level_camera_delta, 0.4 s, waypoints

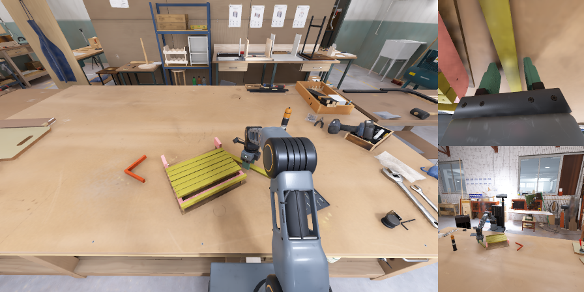R 154 603 574, 0 100 0, 60 0 80, 46. Base. Camera 1383, 0 65 76, 100 0 0

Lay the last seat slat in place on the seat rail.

R500500500499500500460 B500500500
